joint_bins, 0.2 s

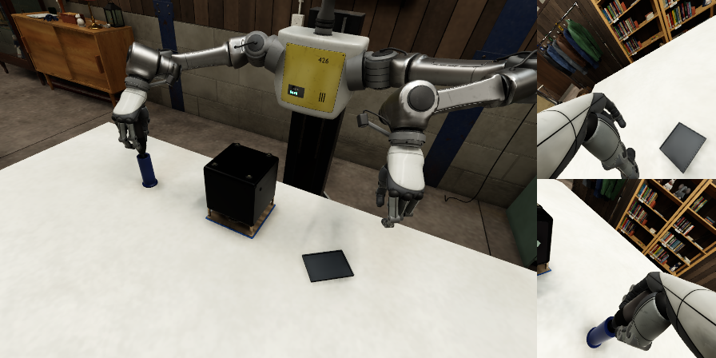R joints 39 69 -28 120 59 -77 41, 635 -344 161, 0 0 -100, 98 18 0, 27, tips 15 27 134, 26 70 135, 7 70 135, -12 47 60. L joints 86 84 -86 125 59 -72 89, 630 345 200, 0 0 -100, -94 -34 0, 24, tips 15 -22 122, 17 -79 123, 7 -47 80, -11 -43 71. Torso joints 604. Base. Camera 1117 276 599, -73 -30 -62, -43 90 7

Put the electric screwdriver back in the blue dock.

125 127 127 128 124 130 128 29 128 128 128 128 128 128 128 128 128 128 128 128 128 128 128 128 128 128 128 59 128 128 128 128 128 128 128 128 128 128 128 128 128 128 128 128
